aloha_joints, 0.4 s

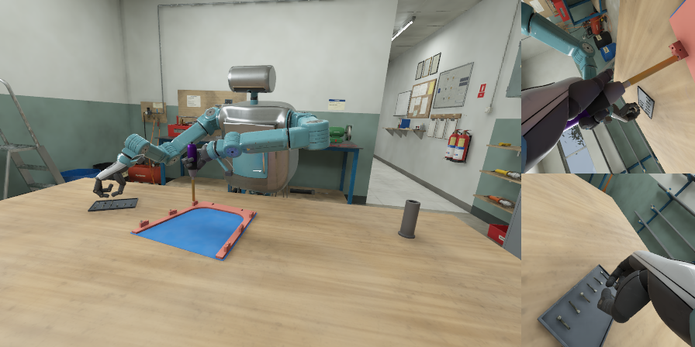R joints 56 31 -31 87 15 -86 58, 658 -318 31, 6 6 -100, 82 -58 1, 0, tips 18 37 106, 18 57 108, 6 43 74. L joints 99 29 -97 99 121 -13 -117, 562 -80 160, 71 -59 -38, 65 76 4, 0, tips 66 -96 79, 21 -30 75, 5 -27 62. Torso joints 190. Base. Camera 1193 523 353, -89 -39 -24, -41 91 4
[1.723, 0.503, -1.699, 1.736, 2.120, -0.230, -2.044, 0.00, 0.066, -0.096, 0.079, 0.021, -0.030, 0.075, 0.005, -0.027, 0.062, 0.976, 0.533, -0.539, 1.510, 0.262, -1.508, 1.015, 0.00, 0.018, 0.037, 0.106, 0.018, 0.057, 0.108, 0.006, 0.043, 0.074, 0.190, 0.000, 0.000, 0.000]

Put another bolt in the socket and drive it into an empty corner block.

[1.726, 0.507, -1.708, 1.748, 2.112, -0.216, -2.038, 0.00, 0.065, -0.095, 0.080, 0.022, -0.030, 0.067, 0.006, -0.032, 0.057, 0.976, 0.533, -0.539, 1.510, 0.262, -1.508, 1.015, 0.00, 0.017, 0.037, 0.106, 0.018, 0.057, 0.108, 0.006, 0.043, 0.073, 0.190, 0.000, 0.000, 0.000]
